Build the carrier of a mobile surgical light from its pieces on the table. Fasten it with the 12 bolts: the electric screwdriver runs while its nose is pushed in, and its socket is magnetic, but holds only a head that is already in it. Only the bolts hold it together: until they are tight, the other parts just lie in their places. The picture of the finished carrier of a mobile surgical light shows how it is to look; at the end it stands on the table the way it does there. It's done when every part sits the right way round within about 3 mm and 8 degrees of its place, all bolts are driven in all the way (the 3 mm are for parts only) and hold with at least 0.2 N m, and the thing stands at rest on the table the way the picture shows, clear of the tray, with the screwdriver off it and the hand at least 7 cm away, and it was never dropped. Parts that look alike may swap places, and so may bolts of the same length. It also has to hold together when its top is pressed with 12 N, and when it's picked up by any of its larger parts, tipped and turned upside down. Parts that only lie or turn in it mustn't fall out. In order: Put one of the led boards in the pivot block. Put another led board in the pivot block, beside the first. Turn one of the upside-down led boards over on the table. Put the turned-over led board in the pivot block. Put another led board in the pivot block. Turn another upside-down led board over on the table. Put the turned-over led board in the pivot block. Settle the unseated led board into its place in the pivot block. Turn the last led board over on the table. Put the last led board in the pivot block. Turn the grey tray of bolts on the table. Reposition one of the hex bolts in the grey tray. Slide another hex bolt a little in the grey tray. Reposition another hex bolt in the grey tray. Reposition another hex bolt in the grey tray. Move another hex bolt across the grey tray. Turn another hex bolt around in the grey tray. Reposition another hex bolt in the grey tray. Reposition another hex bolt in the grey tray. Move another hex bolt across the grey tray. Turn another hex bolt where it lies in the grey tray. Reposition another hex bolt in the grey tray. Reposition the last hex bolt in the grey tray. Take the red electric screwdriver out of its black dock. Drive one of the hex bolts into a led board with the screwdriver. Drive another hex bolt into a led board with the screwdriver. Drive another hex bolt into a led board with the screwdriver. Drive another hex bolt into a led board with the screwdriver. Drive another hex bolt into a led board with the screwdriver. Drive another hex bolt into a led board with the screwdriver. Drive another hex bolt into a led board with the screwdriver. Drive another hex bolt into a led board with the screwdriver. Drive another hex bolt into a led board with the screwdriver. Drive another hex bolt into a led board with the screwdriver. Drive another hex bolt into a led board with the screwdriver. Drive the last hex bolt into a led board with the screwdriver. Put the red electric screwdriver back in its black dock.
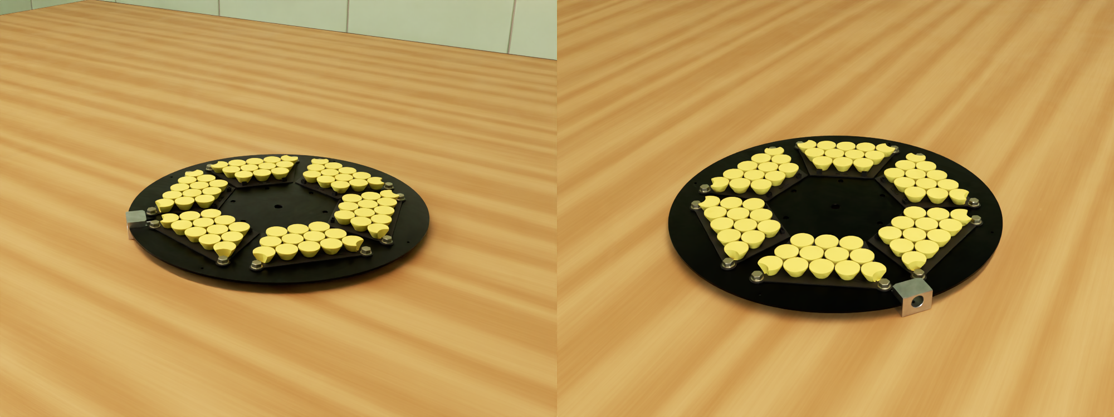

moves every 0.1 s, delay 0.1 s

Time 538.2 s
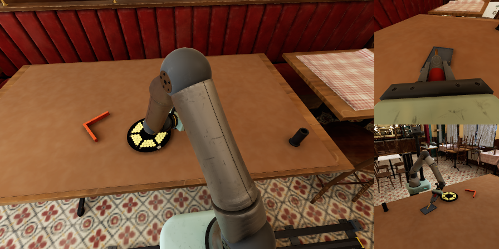C551 R508649391570540559564501423030e499548324

R488478496497501504500
R473476494493503509500
R462478492491505512500
R458483492490505513500
R458486492490505514500
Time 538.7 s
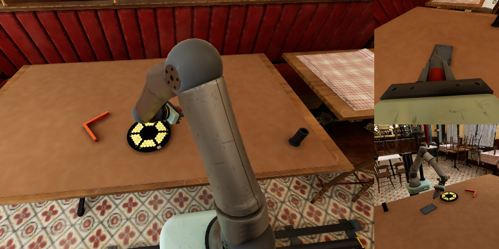C551 R495638388566556550560501420030e503540317

R457486491490505515500
R457486492490504515500
R458487493490504515500
R460489494490505515500
R462491494491505516500
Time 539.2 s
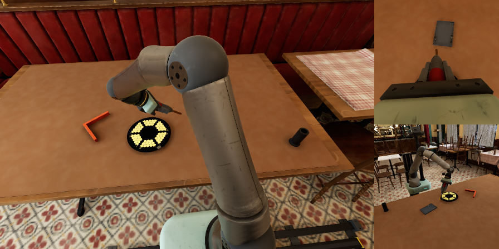C551 R471630383550581531552501415029e504540317

R463492493491505516500
R463492492492505516500
R463493492492505516500
R463494491492505516500
R464496492492505516500
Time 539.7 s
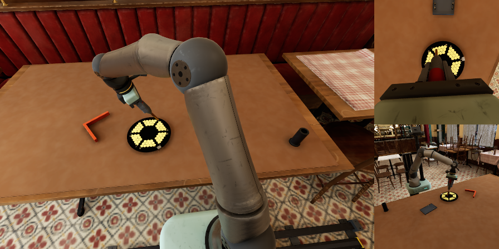C551 R451626379524596513544501410030e505543321

R465497492492505517500
R468499491493505516500
R470504491494505515500
R479511494496504511500e505506510
R491517498
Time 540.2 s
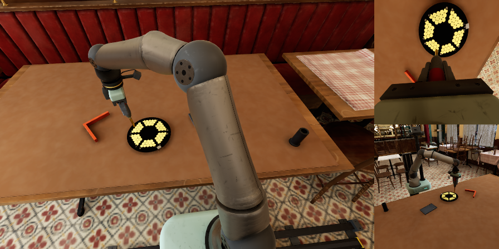C551 R433626374496600499536500407030e507546325

R498515499
R500507500
hold
hold
hold
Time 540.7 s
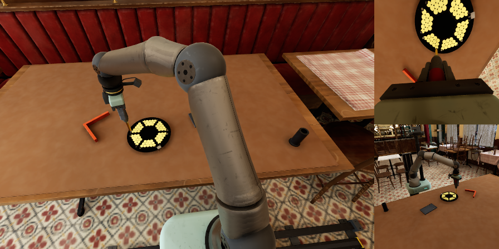C551 R432631374494600498535500406030e506547326

hold
R500501499
R500503499
R500504499
R499504500
R499503500
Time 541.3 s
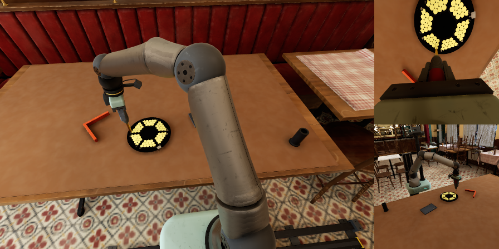C551 R431633373494600498535500406030e506547327

R500504500
hold
hold
R500501500
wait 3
R500500500
R500499499
R500500499
R500504499
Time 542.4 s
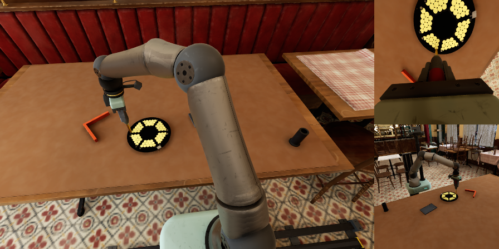C551 R431634373494600498535500406030e506547327

R500506500
R499506500
hold
R501504500
hold
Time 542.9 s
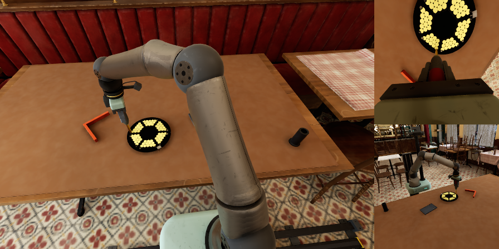C551 R431635373494600498535500406030e505548327

hold
R500504501
R500504500
hold
hold
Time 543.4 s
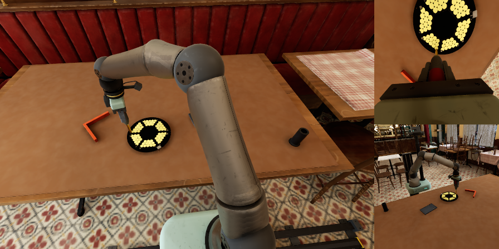C551 R431635373494600498535500406030e506548327

R500502500
R500499500
R500497500
hold
hold
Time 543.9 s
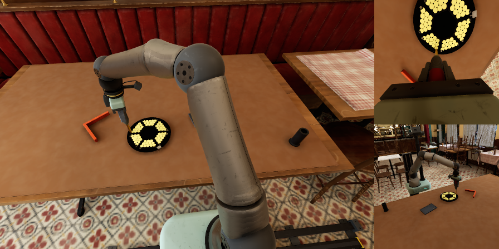C551 R431634373494600498535500406030e506548327

hold
hold
hold
R500500500
R501504500500500501500
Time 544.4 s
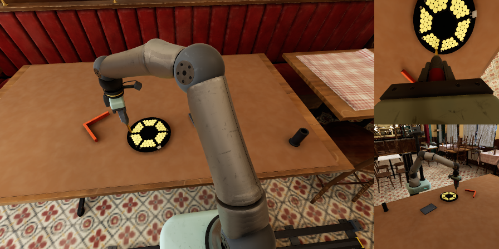C551 R431634373494600498535500406030e506548327

R502510500500500502500
R503513500500500502500
R503515500500500502500
R503517500500500502500
R503518500500500502500
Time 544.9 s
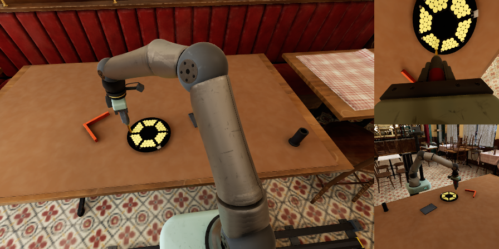C551 R432635373490599498535502406030e508547328

R502519500
hold
hold
hold
hold
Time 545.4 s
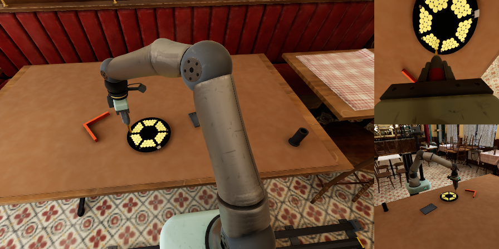C551 R432635373488599499535503406030e509546327

hold
hold
hold
hold
hold
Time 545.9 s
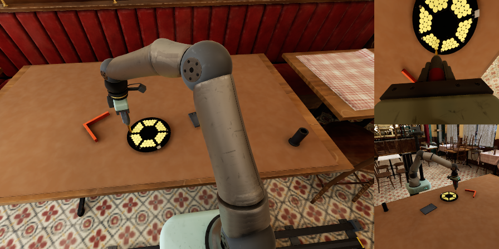C551 R433636373488599499535503406030e509546327

hold
hold
hold
hold
hold
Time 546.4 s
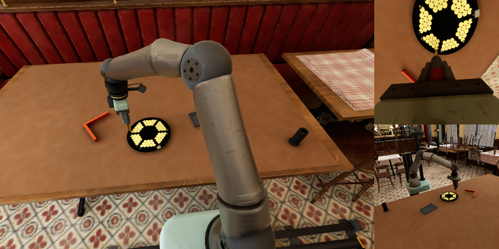C551 R433636373488599499535503406030e509546327

hold
hold
hold
hold
hold
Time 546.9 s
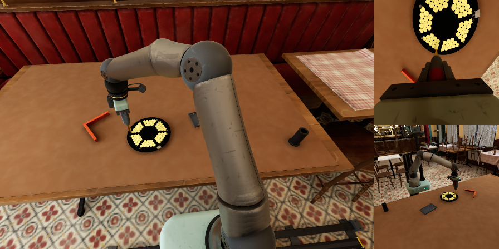C551 R432636373488599499535503406030e509546327

R501516501
R501512501
R500506500
R500501500
R500497499
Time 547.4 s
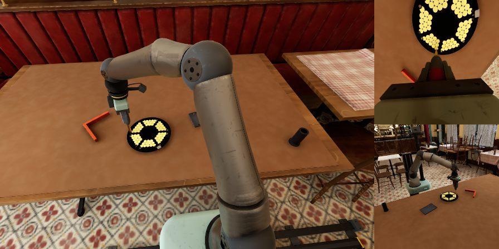C551 R433635373488599498535502406030e509546327

R500497499
R500498499
R500498498502500500500
R500498495505500500500
R500499491509501500500
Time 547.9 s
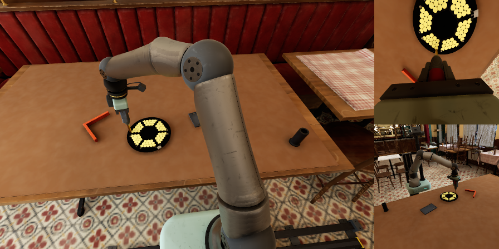C551 R433634372488599501535505406030e509544324

R500499488513501501500
R501500486515500501500
R501502486515500500500
R501503487514501500500
R500503489512501500500
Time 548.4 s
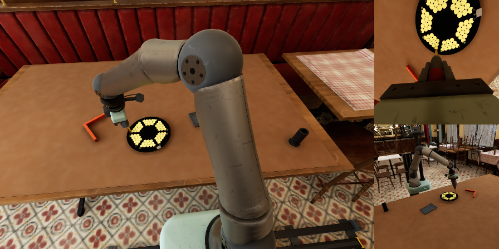C551 R433635366487595527534530411030e508534309

R500502492508500500500
R500500494504500500500
R501495497502500500500
R500490499
R500488501
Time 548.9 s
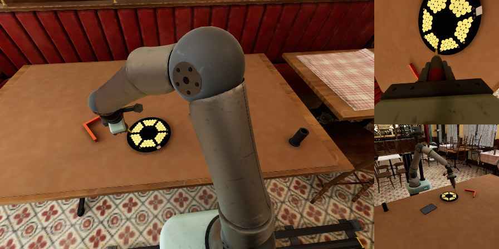C551 R433635362487592538533540415030e507532303

R501488501
R501492500
hold
hold
hold
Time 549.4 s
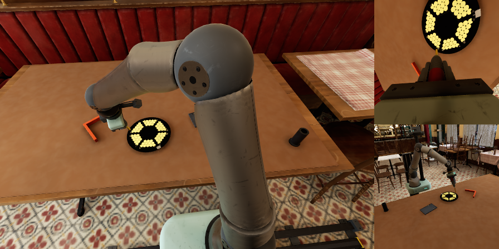C551 R433631362487592537533540415030e508531302

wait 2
R501494500501501499500
R503487501501501498500
R509489504500504494500
R517495508500507489500
R521500510500509485500
